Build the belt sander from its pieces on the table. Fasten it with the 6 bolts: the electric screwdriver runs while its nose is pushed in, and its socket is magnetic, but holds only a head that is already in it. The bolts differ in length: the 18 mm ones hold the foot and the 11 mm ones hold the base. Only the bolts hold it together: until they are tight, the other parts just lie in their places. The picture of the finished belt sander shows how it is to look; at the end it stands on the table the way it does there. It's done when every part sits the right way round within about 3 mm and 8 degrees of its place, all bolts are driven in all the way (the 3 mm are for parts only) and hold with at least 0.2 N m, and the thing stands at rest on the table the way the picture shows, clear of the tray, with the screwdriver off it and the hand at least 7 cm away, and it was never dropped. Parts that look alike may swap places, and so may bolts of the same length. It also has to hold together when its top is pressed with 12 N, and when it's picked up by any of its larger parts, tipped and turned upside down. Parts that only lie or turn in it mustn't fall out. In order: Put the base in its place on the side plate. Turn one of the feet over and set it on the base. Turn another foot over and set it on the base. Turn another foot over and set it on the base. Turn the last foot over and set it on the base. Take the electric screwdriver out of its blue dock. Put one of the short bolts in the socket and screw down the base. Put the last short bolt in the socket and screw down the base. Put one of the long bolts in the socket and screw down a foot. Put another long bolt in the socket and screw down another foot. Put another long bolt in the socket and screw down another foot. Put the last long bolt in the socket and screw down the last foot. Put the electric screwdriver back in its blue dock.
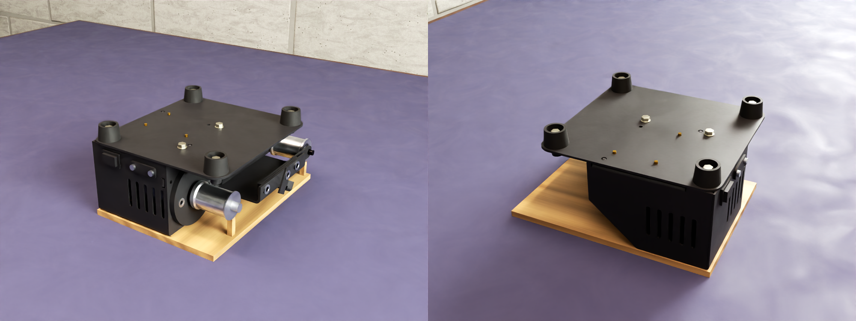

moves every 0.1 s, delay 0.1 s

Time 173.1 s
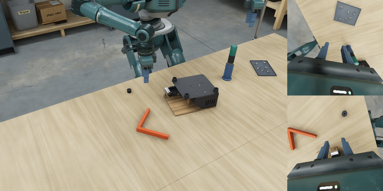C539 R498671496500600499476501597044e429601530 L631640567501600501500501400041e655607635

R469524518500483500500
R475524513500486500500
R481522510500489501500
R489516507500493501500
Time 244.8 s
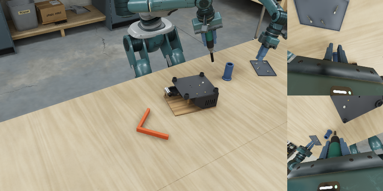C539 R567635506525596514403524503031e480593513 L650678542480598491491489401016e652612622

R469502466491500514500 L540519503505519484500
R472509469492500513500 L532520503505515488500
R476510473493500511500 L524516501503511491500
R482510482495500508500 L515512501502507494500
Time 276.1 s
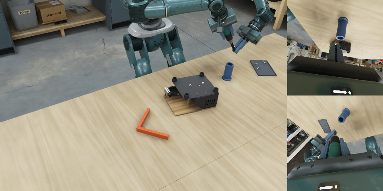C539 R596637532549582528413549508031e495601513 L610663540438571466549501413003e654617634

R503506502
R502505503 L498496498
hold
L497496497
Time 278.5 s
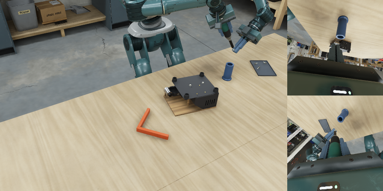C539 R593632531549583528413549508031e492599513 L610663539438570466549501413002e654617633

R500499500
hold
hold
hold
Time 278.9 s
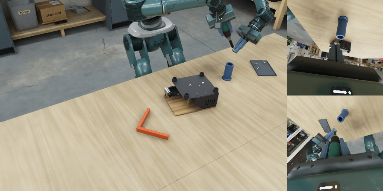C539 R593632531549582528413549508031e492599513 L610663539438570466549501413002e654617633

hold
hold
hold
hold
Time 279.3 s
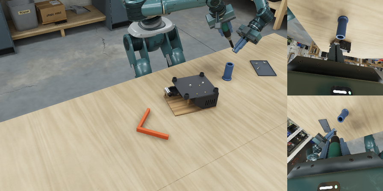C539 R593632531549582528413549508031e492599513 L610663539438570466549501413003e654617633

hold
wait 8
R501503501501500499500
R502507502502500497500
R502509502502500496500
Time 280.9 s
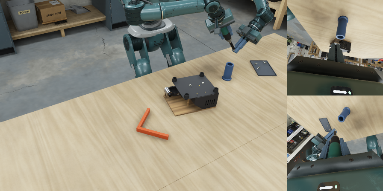C539 R594636531553579530416553510031e491603512 L610663539438570466549501413003e654617633

R498503501 L500499500
R498503500
R499502498
R502500498
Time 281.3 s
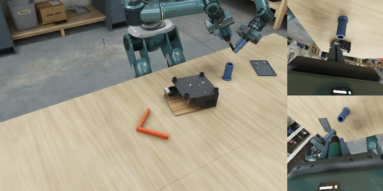C539 R594637531553579530416553510031e491603512 L610663539438570466549501413003e654617633

R503498500
R503498502
R501500503500500499500
R500501502
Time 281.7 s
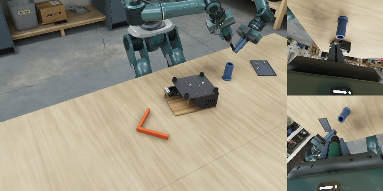C539 R595637532553580530415552510031e492603513 L610663539438570466549501413003e654617633

R499502501
R500503500
R502503501 L499499500
R503503501
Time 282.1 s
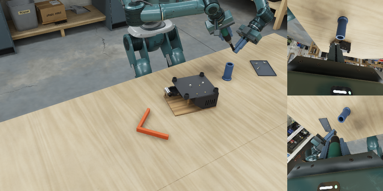C539 R595637532553579531416553510031e491604512 L610663539438571466549501413003e654617634

R503503502
R503504502
R504505503
hold
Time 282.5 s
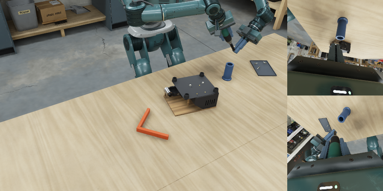C539 R596638532553579530416553510031e492604513 L610663540438571466549501413003e654617634

hold
hold
hold
R499499499
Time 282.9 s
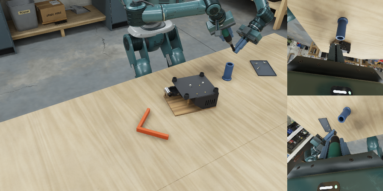C539 R596638532553579530416553509031e492604513 L610663540438571466549501413003e654617634

R497496498
R497496498
hold
R500499500
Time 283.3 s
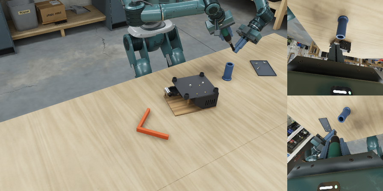C539 R595637532553579530416553510031e491604512 L610663539438570466549501413002e654617633

hold
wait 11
L500501500500500500515
L500501500500500500514
hold
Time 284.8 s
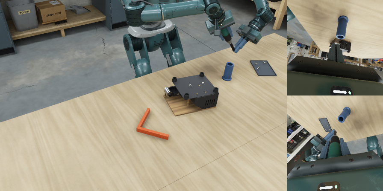C539 R595637532553579530416553510031e491604512 L610663539438570466549501413008e654617634

hold
R499499500 L500499500
R498497499 L501498501
R497495498 L502498502
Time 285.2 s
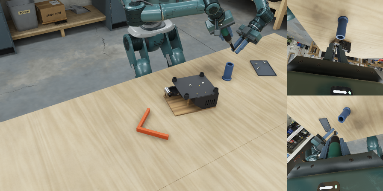C539 R595637532553579530416553510031e491604512 L610663539438570466549501413016e654617634

R495492496 L506499504501500498500
R491490494499500502500e494490500 L510500506502500497500
R488490492498500504500 L515503509504499495500e502494505
R485491489496500506500 L521507512506498492500
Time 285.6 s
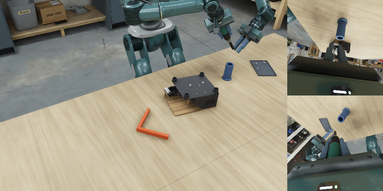C539 R592634530552580529415551509031e489600512 L613663541440573467549501413016e655616635

R482494485494500509500 L526511514507498489500
R480498483493500512500 L529517518509498488500
R479501481492500514500 L531519519510497487500
R478503480491500516500 L532519519510497486500
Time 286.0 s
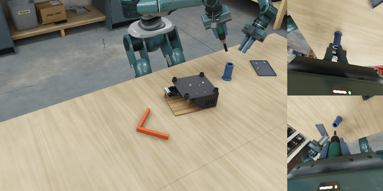C539 R584632523539590522408539505031e489594513 L625669548454585475552503415016e655613638

R477504479491500516500 L532518519510498485500
R477503479491500516500 L533518519510497485500e500493501
R479503480491500515500 L532519519510497486500
R481504483492500513500 L532519519509497486500
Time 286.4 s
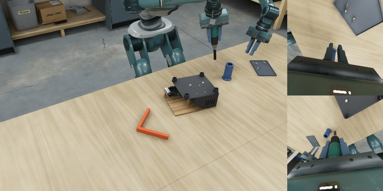C539 R574634514516598509401516501031e491587514 L639676556474596486557503418016e655610639

R484506487494500510500 L530520518509497486500
R488504490495500507500 L527517515508497487500
R493504494497500505500 L521516512506498490500
R497504497 L516514510504499493500
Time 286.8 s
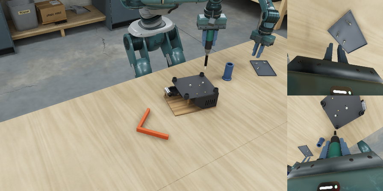C539 R568636509502600501400502501031e492586515 L651685563494600498561502421016e655611638

R499502499499500501500 L509510506502499496500
L504505503501499497500
L501502501
L500501500
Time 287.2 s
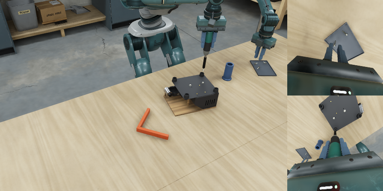C539 R568637509500600499400500501031e493586515 L655688566500600501562500421016e655612638

hold
L500500500
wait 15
L500500500500500500497
R499500500 L500501500500500500507
R499501499 L500503501
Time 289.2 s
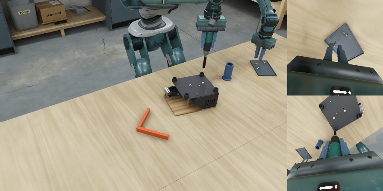C539 R568637509500600500400500501031e492586515 L655689565500600501562501421016e655612638

R499504499 L500507501
R498506500 L500510501
R498507501 L499511501501500501500
R499507500 L500511500
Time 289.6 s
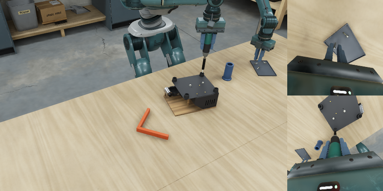C539 R567640509500600499400500501031e492588514 L655692566499600501562501422013e655614638

R500506500 L500510500500500500500
R500504500 L500508500
R501502500 L500505500
R501501500 L500504500
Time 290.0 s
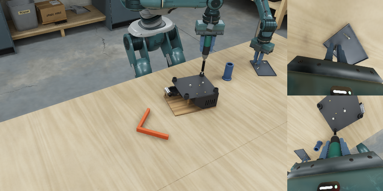C539 R567642508501600500400501501031e492589514 L655696566499600501562501422013e655615637

hold
R500500501
L500500500500500500487
hold
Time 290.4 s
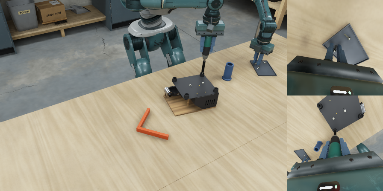C539 R567643509500600500400500501031e492589514 L655697566499600501562501422010e655615637

R501499500
hold
hold
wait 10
R500501500
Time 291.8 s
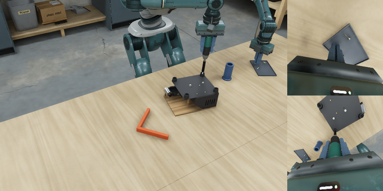C539 R567643509500600500400500501031e492589514 L655697566499600501562501422003e655615637

R499504500
R499506501
R500506501
R501506500
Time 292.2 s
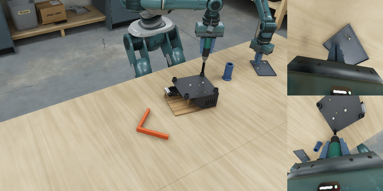C539 R567644509500600499400500501031e492590514 L655697566499600501562501422003e655615637

R501507500
R500506500
hold
R499506500
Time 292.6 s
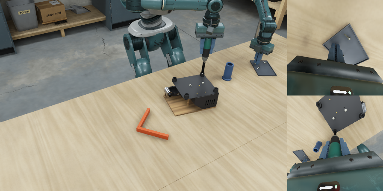C539 R567645509500600499400500501031e492590514 L655697566499600501562501422003e655615637

R499506500
R500506499
hold
R501507499
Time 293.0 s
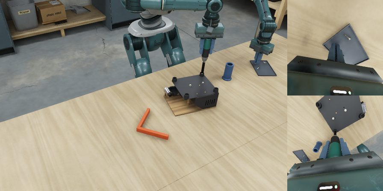C539 R567645509501600499400501501031e492590514 L655697566499600501562501422003e655616637

hold
R501506500
hold
R501507501
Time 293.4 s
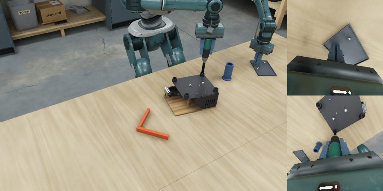C539 R567646509500600499400500501031e492590514 L655697566499600501562501422003e655616637

R500507501
hold
R499506501
R499507500
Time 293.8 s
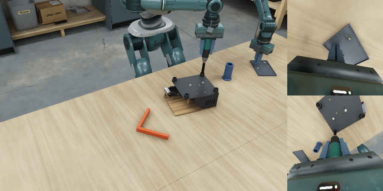C539 R567646509500600499400500501031e492590514 L655697566499600501562501422003e655616637

hold
hold
R500507500
hold
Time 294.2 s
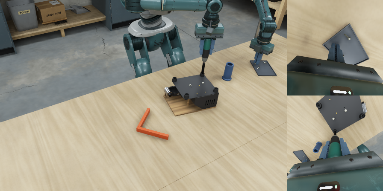C539 R567646509501600499400501501031e492591514 L655697566499600501562501422003e655616637

hold
hold
R500507500
hold
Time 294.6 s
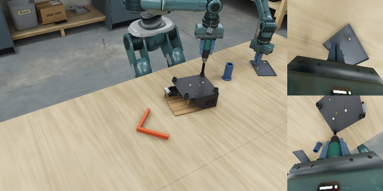C539 R567646509501600499400501501031e492591514 L655697566499600501562501422003e655616637

R500507500
hold
R500507500
hold
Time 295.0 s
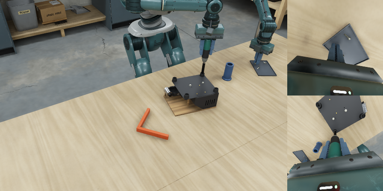C539 R567646509500600499400501501031e492591514 L655697566499600501562501422003e655615637

R500507500
hold
R500507500
hold
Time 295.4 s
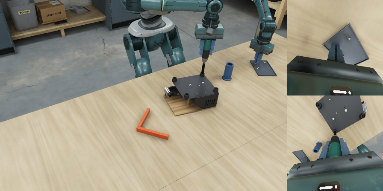C539 R567647509500600499400500501031e492591514 L655697566499600501562501422003e655615637

R500508500
hold
R500507500
hold
